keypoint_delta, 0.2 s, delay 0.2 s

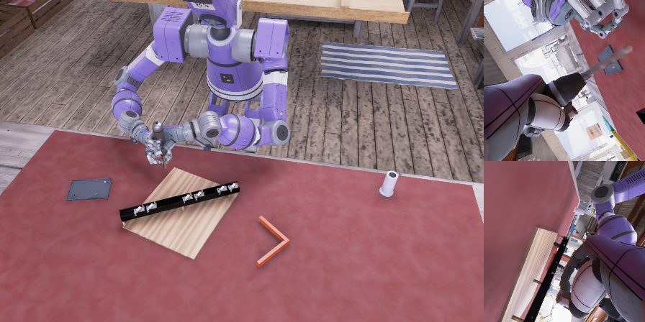R -299 1002 1009, 16 28 -95, 99 -1 17, 0, tips 18 39 106, 20 51 108, 7 45 64, -10 42 57. L -306 863 914, -61 19 -77, 78 0 -62, 0, tips 36 -65 102, 20 -36 70, 5 -35 69, -9 -32 65. Base. Camera 1082, 0 70 72, 100 1 0

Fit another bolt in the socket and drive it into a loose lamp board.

R499502500506495500505495501t500503498i500497497m500500500r500499501 L512539489493514509494506508t497495498i502492486m500491490r500489487
